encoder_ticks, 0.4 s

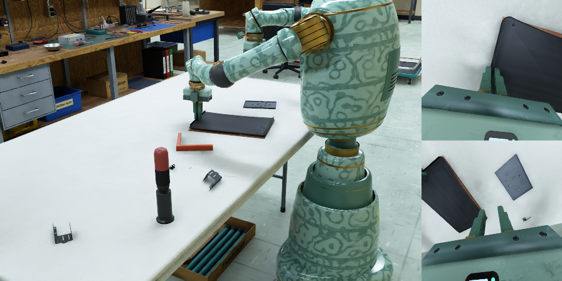R joints 92 34 -84 114 124 -116 -58, 429 -113 195, 0 0 -100, -7 -100 0, 27. L joints 70 14 -71 61 92 -103 -1, 576 112 28, 0 0 -100, -98 -22 -1, 6. Torso joints 297. Base. Camera -388 1584 648, 48 -79 -38, -86 -52 -2
3093,2431,1094,3343,3460,729,1390,27,2841,2208,1241,2747,3097,875,2034,6,297,0,0,2048

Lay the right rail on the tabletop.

3093,2430,1094,3342,3460,729,1390,27,2843,2199,1242,2731,3095,879,2025,8,297,0,0,2048
